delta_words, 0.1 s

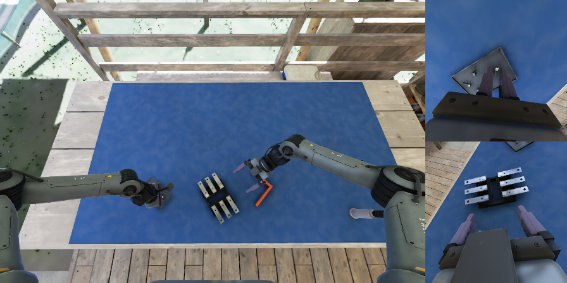R 141 795 126, -64 67 -38, -50 1 86, 94. L -255 862 57, 3 100 1, 21 1 -98, 18. Base. Head 0 68. Camera 903, 0 93 37, 100 0 0

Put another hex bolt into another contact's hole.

R right 0 L right 14 down 5 away 3
